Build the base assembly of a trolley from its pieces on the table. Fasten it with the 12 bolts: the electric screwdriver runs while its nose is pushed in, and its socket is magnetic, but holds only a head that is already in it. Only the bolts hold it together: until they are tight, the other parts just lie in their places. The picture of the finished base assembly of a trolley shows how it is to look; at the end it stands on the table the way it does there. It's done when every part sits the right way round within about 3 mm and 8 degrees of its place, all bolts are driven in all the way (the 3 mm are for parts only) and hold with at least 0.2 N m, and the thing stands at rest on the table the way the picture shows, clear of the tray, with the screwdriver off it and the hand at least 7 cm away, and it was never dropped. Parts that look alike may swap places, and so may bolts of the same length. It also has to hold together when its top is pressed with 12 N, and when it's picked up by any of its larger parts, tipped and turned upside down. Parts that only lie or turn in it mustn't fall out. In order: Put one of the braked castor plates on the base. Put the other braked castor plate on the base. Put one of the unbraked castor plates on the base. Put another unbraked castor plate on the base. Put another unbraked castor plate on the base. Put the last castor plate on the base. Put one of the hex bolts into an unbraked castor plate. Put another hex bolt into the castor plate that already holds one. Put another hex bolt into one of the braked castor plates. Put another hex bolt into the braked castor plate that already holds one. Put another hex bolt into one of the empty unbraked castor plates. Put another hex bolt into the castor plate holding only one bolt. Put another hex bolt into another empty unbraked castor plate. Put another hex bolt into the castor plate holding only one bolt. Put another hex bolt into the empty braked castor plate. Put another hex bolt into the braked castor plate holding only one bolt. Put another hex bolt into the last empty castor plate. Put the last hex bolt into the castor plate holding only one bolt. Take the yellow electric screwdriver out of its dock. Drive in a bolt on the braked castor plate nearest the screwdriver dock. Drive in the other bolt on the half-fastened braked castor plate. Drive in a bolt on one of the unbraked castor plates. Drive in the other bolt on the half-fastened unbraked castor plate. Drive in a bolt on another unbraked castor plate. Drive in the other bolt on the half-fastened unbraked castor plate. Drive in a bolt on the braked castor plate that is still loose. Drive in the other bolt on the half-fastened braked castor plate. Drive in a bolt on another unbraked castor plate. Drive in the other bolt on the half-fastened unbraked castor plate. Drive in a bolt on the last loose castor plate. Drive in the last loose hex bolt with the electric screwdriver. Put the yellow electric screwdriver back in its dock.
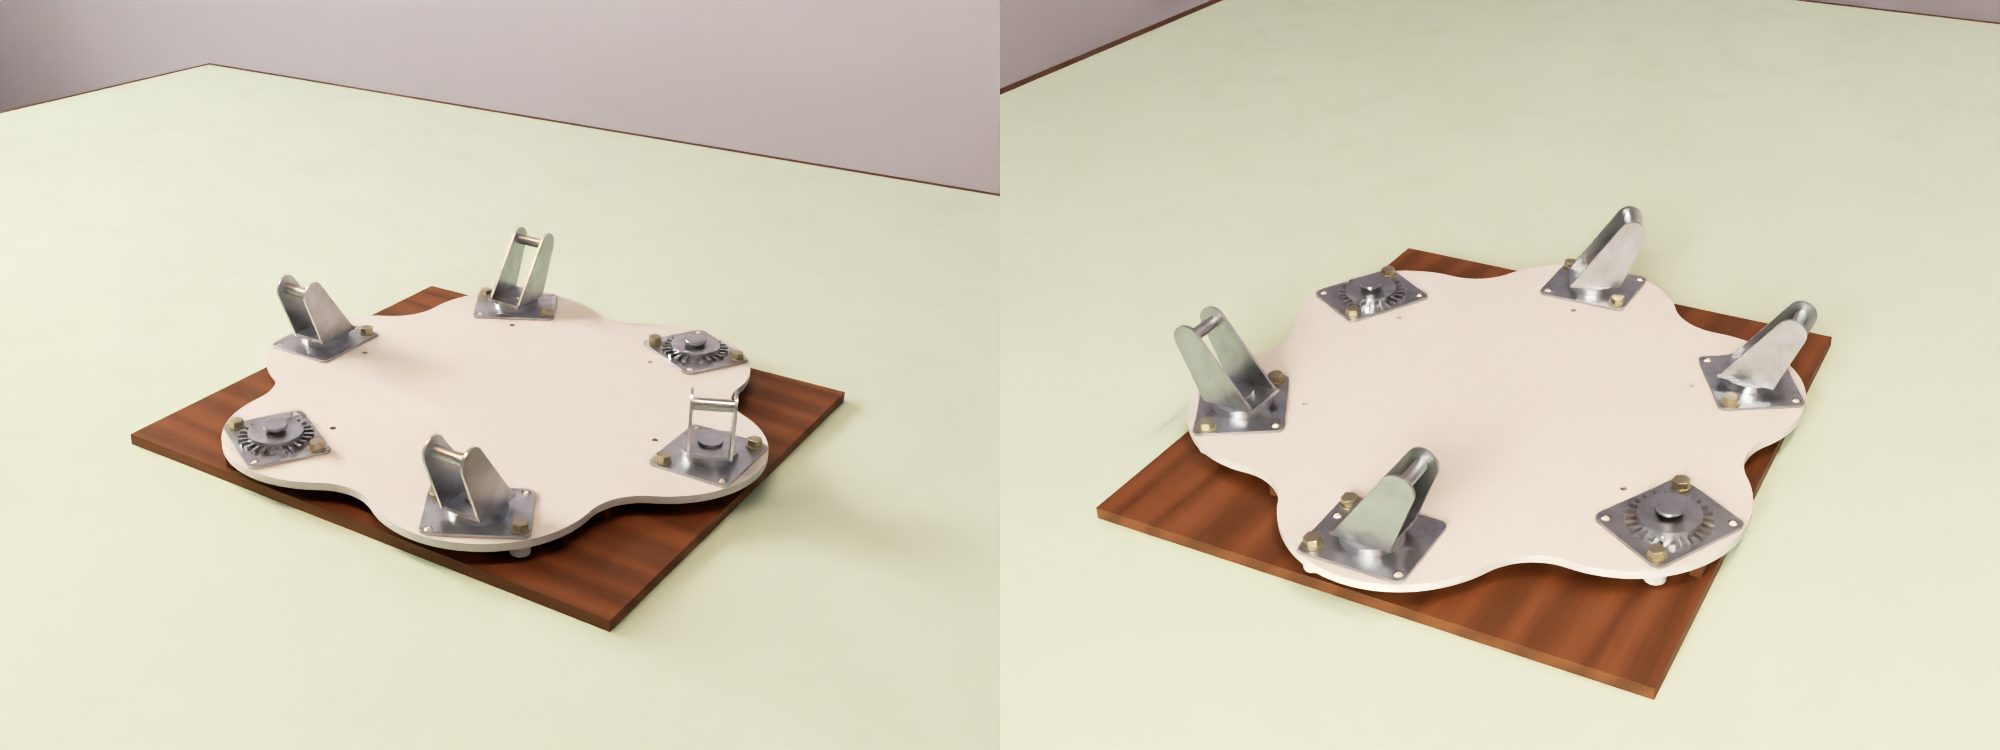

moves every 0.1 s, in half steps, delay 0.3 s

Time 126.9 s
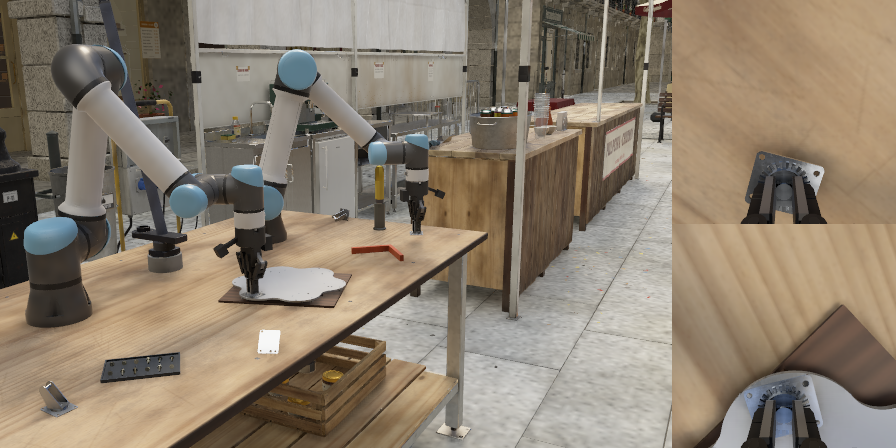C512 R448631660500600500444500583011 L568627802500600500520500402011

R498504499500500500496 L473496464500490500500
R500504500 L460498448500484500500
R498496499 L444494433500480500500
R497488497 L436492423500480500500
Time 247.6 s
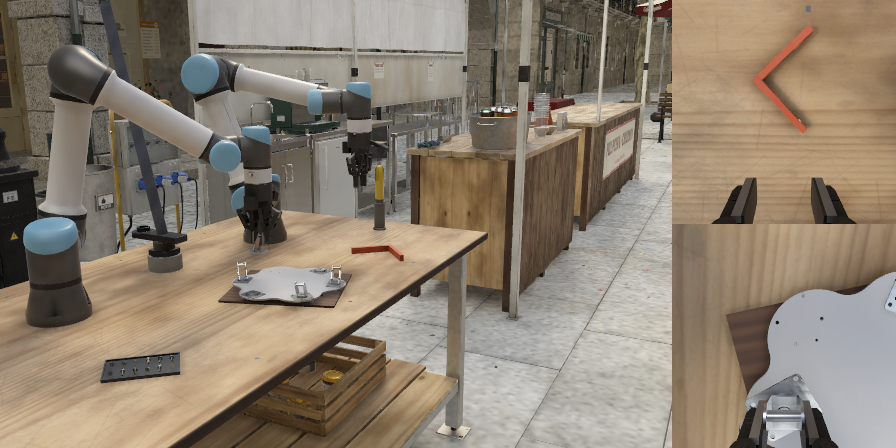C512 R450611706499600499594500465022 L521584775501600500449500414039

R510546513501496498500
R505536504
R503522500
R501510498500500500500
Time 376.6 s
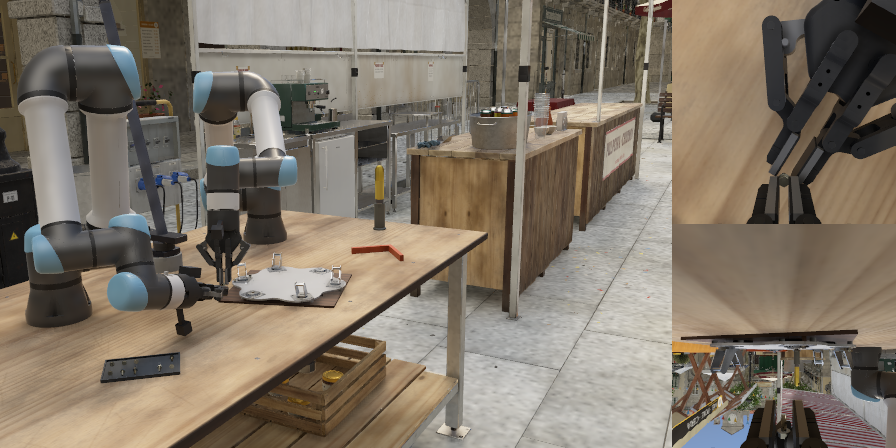C512 R433621626548527583414500550012 L435615631499597477400500501006

R481500445474496500500 L505486509501514498500
R478502432460494501500 L511490522504528498500
R479506422449490502500 L522498534506546499500
R479508415442486504497 L529506543507562498500
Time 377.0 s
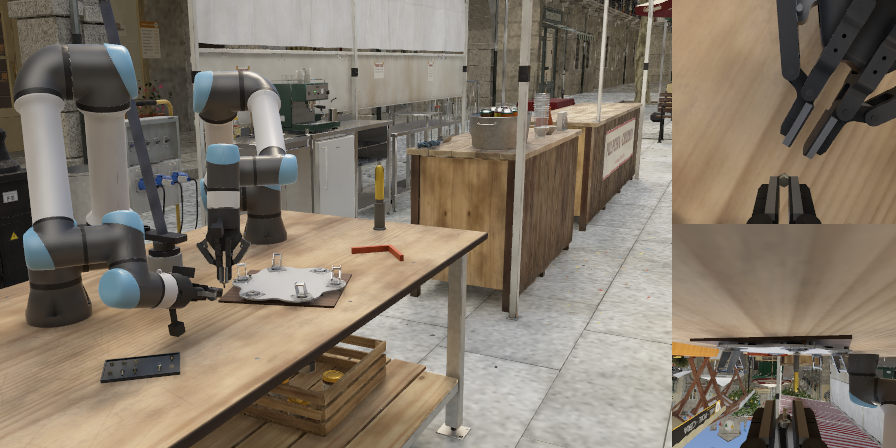C512 R430620620548533581413504550012 L435614631499598478400500504006

R479508412439482504500 L534516549506572499500
R480508411438480506500 L537520552506578499500
R482510409438478508500 L540524555504580501500
R483512411439478511500 L540522555500580503500
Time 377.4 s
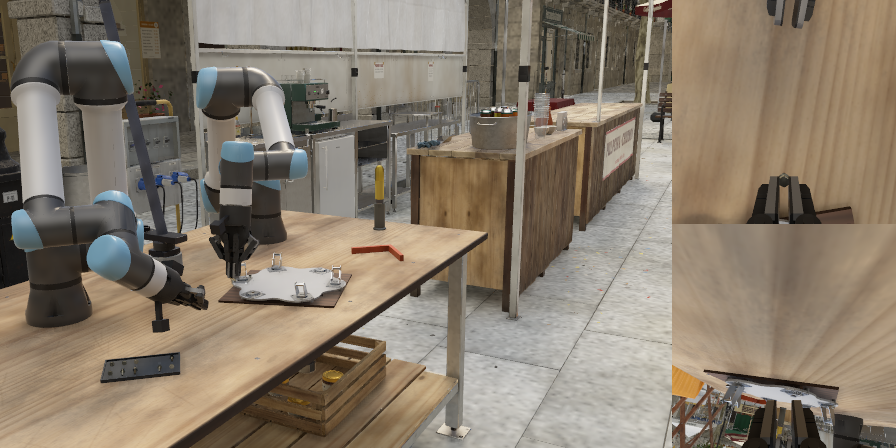C512 R425621602541562567409519538008 L440614639493598483409501541006

R485510409442476514500 L540522555499578504500
R483506408442474517500 L539522550499574504500
R483506408443472518500 L532524542499562504500
R485506412446472521500 L521526531499546504500
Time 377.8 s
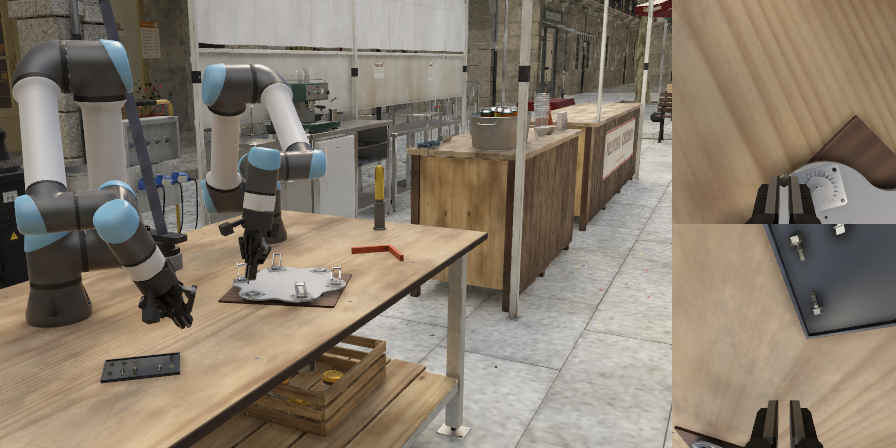C512 R421624583527588539404524512008 L449619651484598491449500586006

R487510424455476520500 L512522520500530503500
R488514443463482516500 L505514509500516500500
R491518467475488511500 L503506503
R494518485486494507500
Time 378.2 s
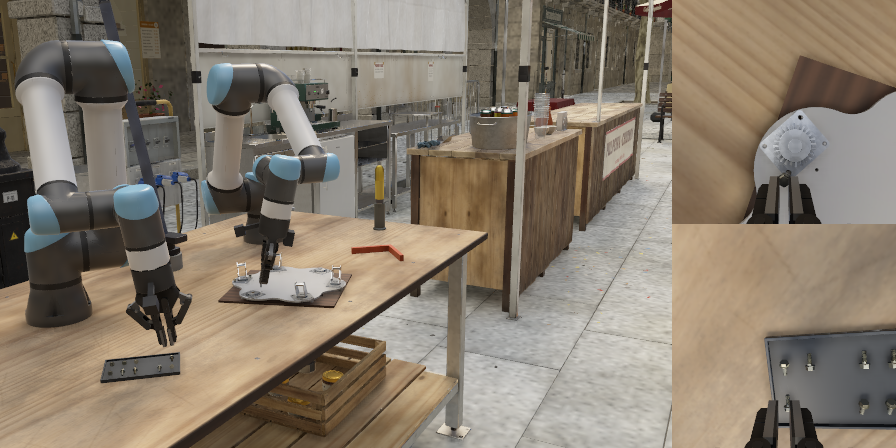C512 R417625563509599506402510485008 L455624660478597498489500599006

R497514495
L500500500
hold
hold
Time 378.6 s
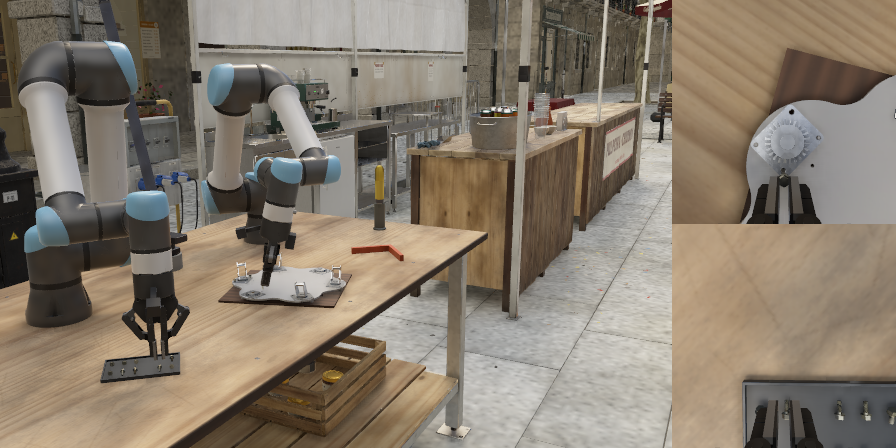C512 R415628556502600492403500477008 L456626660478598499493500600006

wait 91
R500504500 L500504500
R499510502 L500508500
R499514502 L502512501
R497516500 L502512501
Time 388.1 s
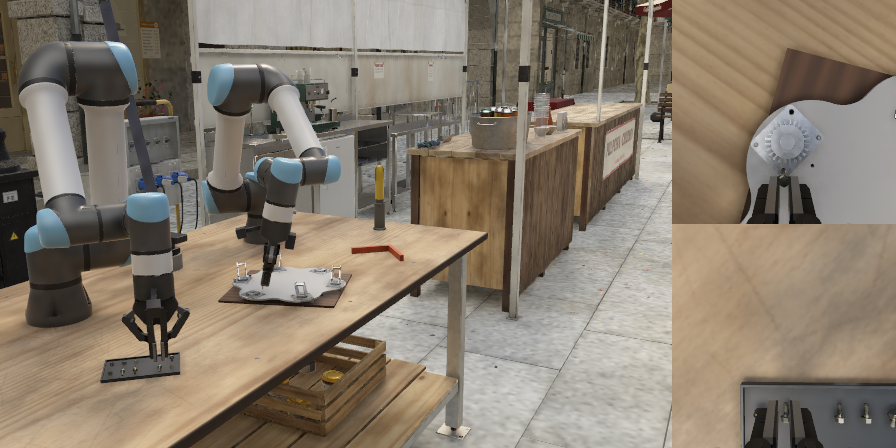C512 R415629556502600491403500477008 L456626660478598499493500600006

R497518500 L500508500
R500516500 L500506500
R499512502 L500504500
R499508502 L499506502
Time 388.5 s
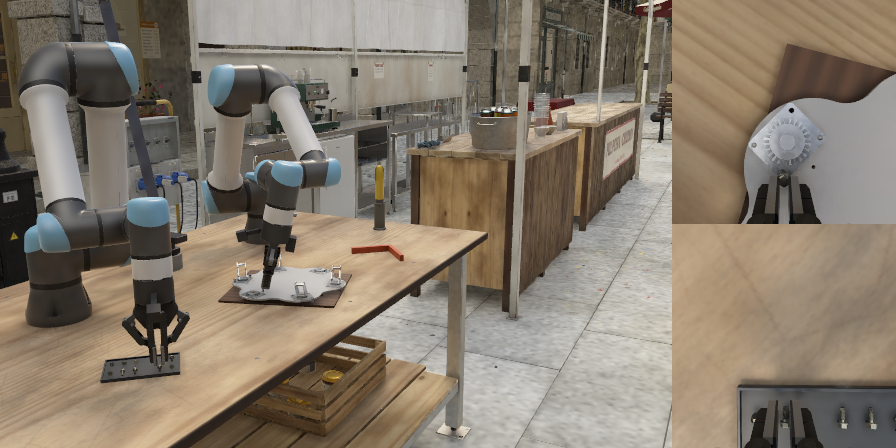C512 R414632557501600492403499477008 L456628660478598499493500600006

R497504503
R498502506 L500504500
R499502504
hold
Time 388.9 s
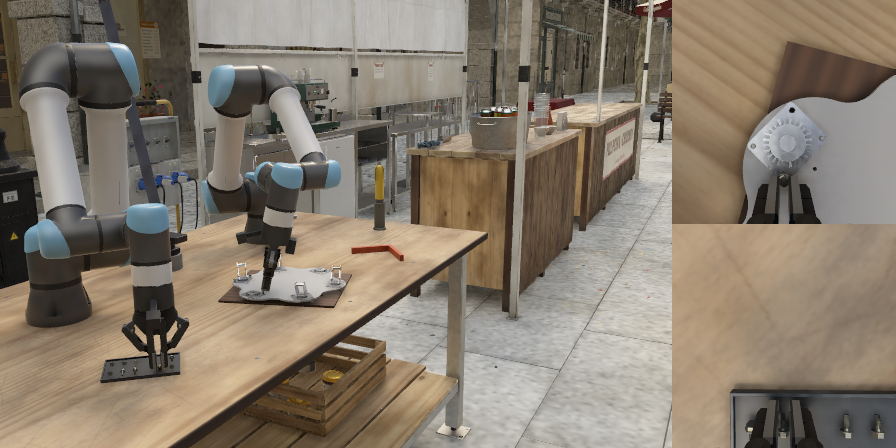C512 R414634557502600491403500477008 L456629660478598499493500600006

R501504498
R500504497
hold
hold
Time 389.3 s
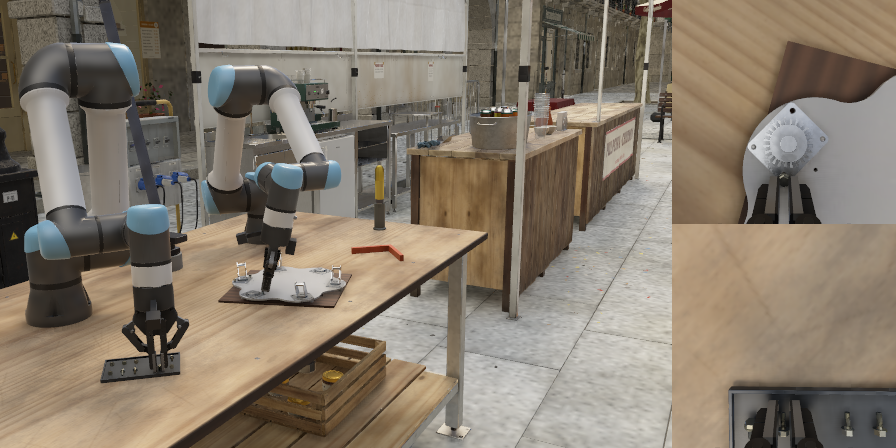C512 R414635558502600491403500477008 L456629660478598499493500600006

hold
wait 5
R500500500500500500492
hold
hold
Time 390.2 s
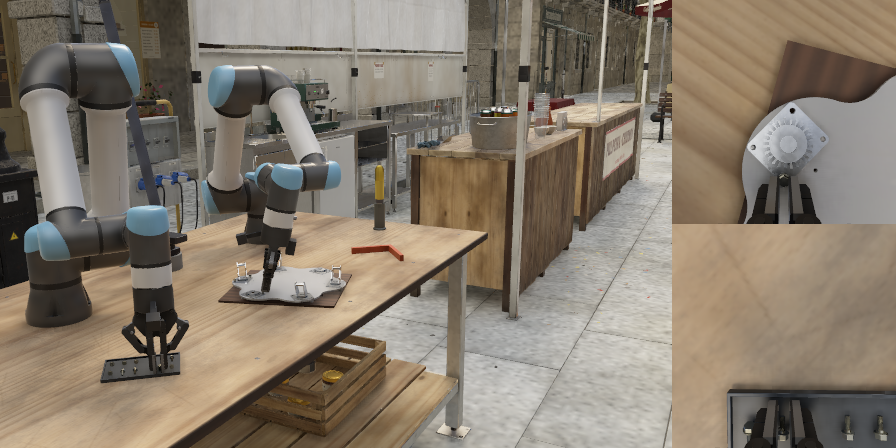C512 R414635557502600491403500477008 L456629660478598499493500600006

hold
hold
hold
R500496500
R500492500
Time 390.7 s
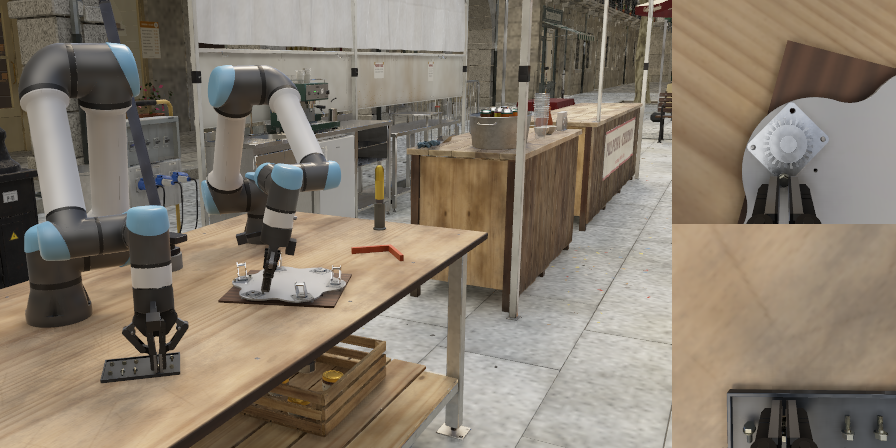C512 R414635557502600491403500477003 L456629660478598499493500600006

R502486501
R502480501
R500476500
R500482500
R501490498
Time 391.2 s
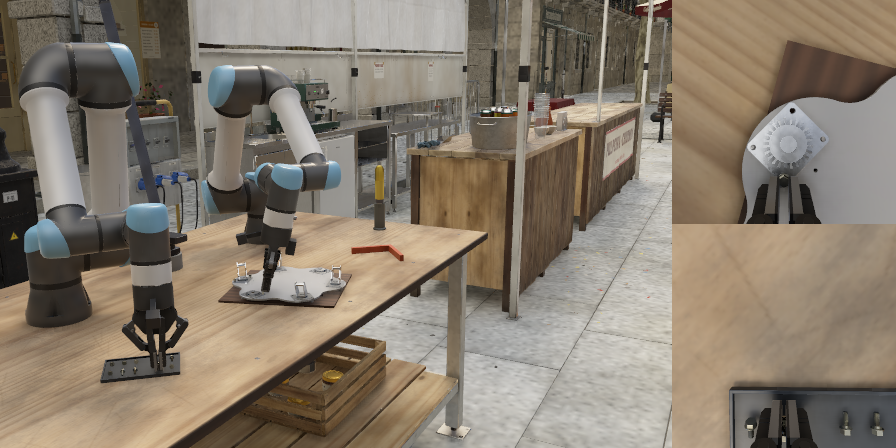C512 R414634557502600491403500477003 L456629660478598499493500600006

R500496500
R500498500
hold
hold
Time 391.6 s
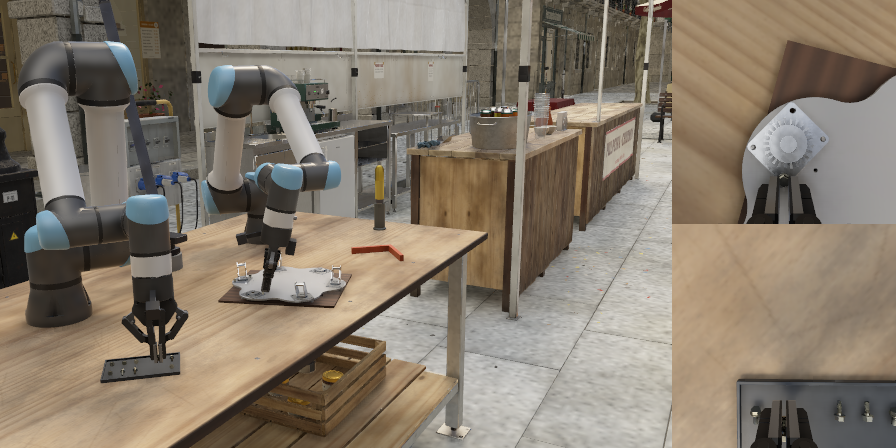C512 R414630557502600491403500477003 L456629660478598499493500600006

hold
hold
hold
hold
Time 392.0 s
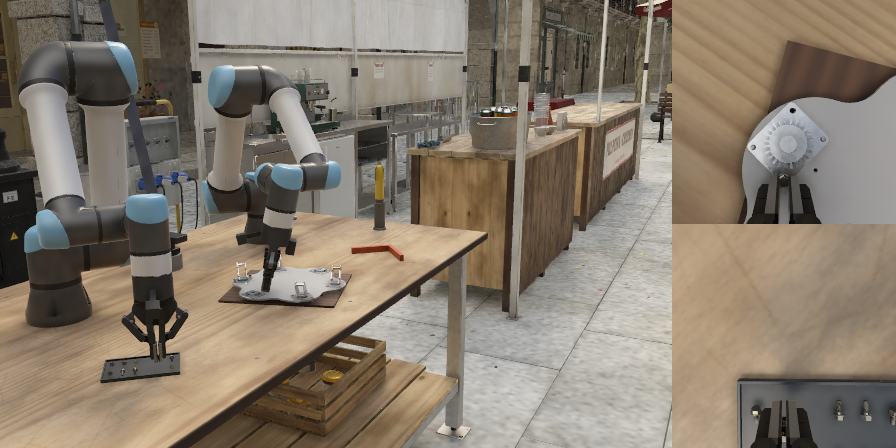C512 R414630557502600492403500477003 L456629660478598499493500600006

hold
hold
hold
hold
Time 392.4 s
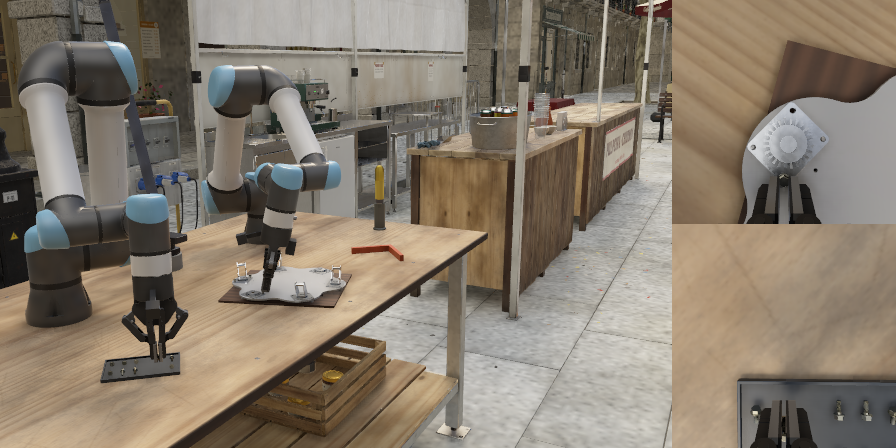C512 R414630557502600491403500477003 L456629660478598499493500600006

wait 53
R502496504501500498500
R502492510504502498500
R505488522512508495500 L500502500
R509486542522512489500 L502504501
R516486562533518483500 L502504501
R523490579542524481500 L502504501
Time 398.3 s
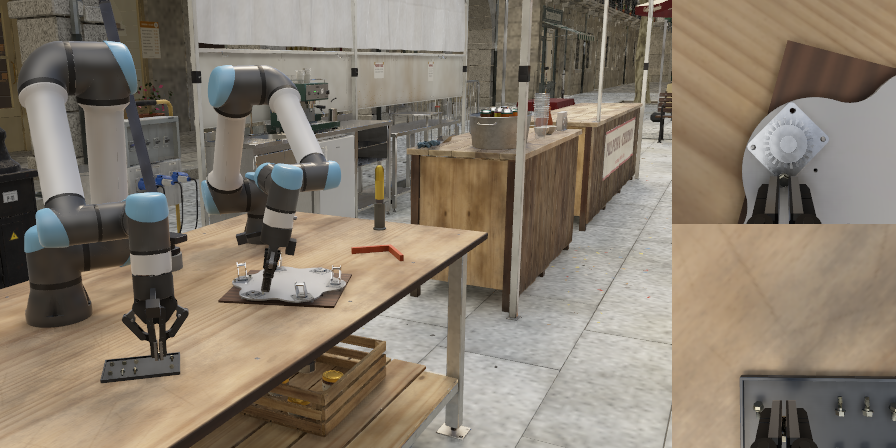C512 R414629558502600493403500477003 L456629660478598499493500600006

R527490590549526481500
R528488594555526484500 L500502500
R527490596557526485500
R526492594558526486500 L500500500500500500514
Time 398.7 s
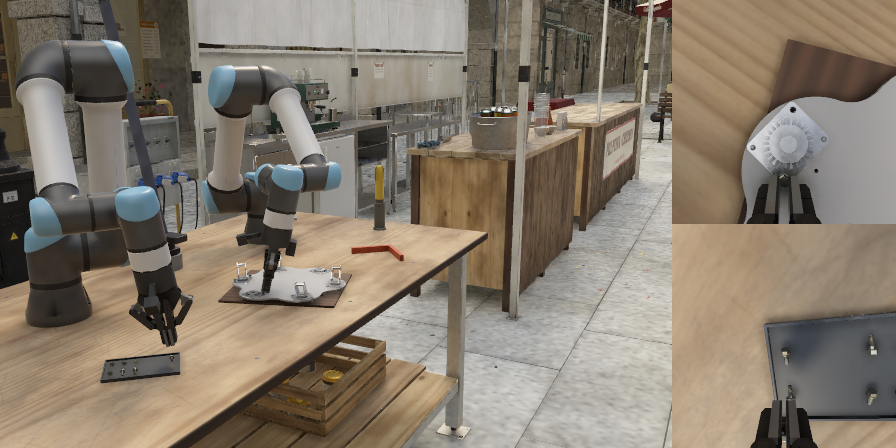C512 R418626571514598513401515492003 L456630660478597498493500600006

R524494596559524489500 L500500500500500500505
R523494592559520492500
R523494594562520494500
R523492594562518494500
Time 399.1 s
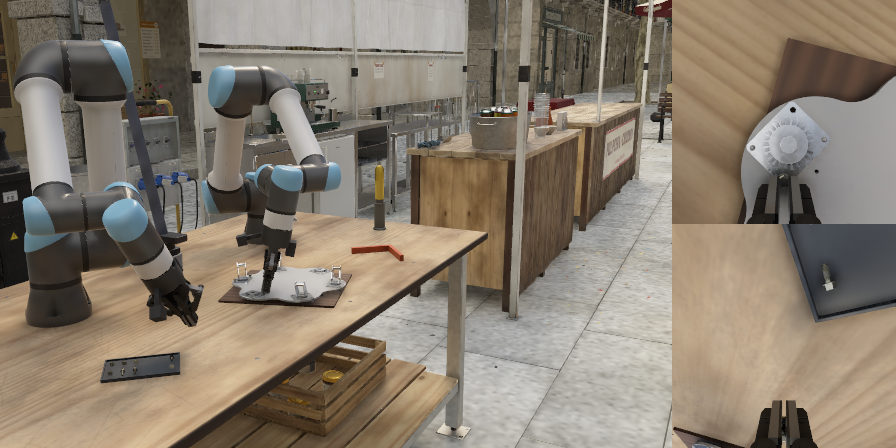C512 R424624592531583546405524520003 L456630660478598499493500600007

R522492589558514496500 L501496498
R518492578551510498500 L503490500
R513492560543506499500 L498478493500494500500
R506496539528504500500 L493466481500488500500
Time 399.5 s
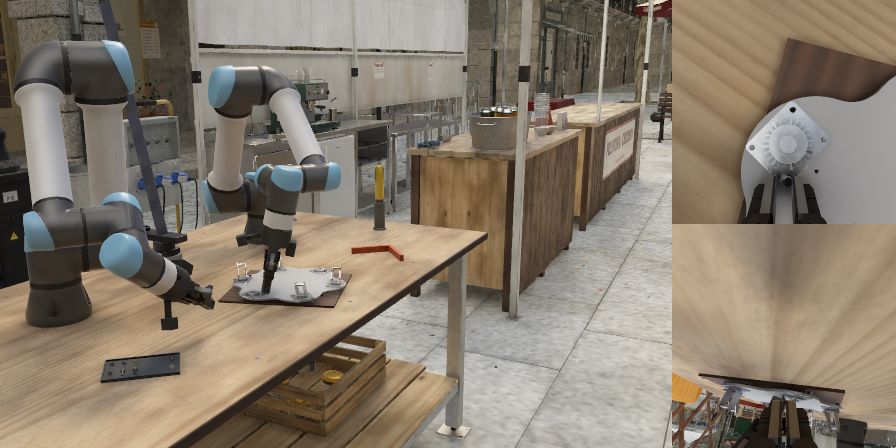C512 R430623612543556571411514543003 L456630660478598499493500600011

R503498521516502500500 L483456465500478500500
L471450450500466500500
R499500502 L459450440501458498500
L453450432501454498500
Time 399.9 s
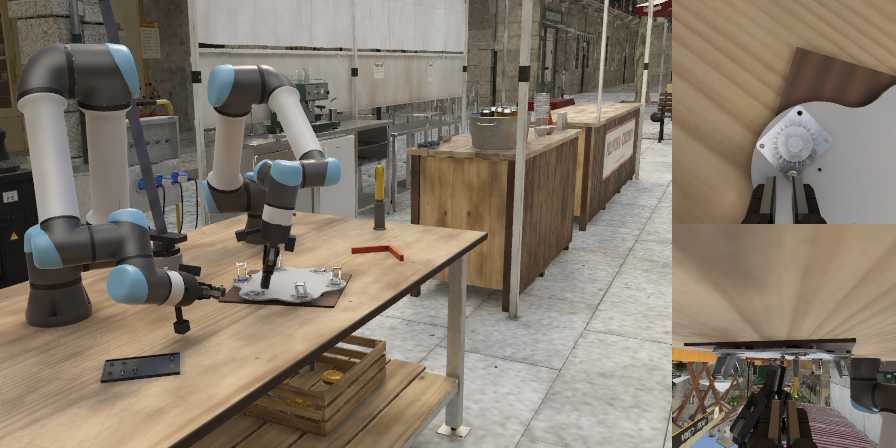C512 R433621626548532582413501550003 L456626658478598498488500599011

L448452428498454499500
L447456430497456500500
L453472440497462503500
L467492455497472503500
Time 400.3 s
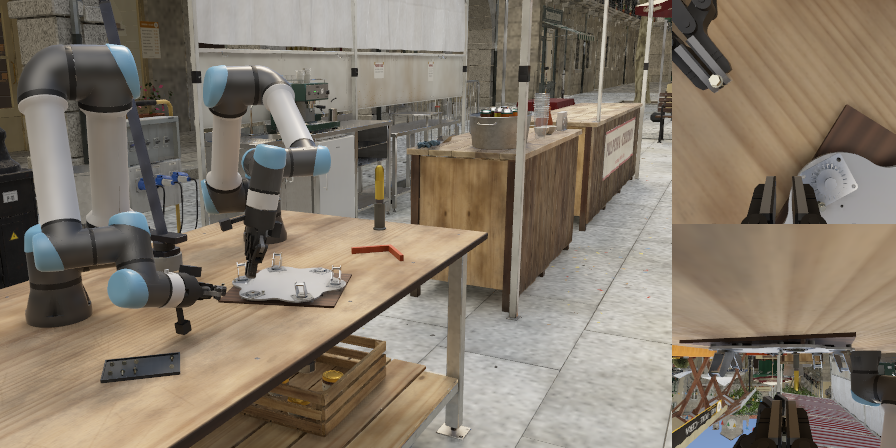C512 R433621627548530583414500550003 L447615646481598492459499591011

L482506472499482502500
L493512486
L498508496
hold
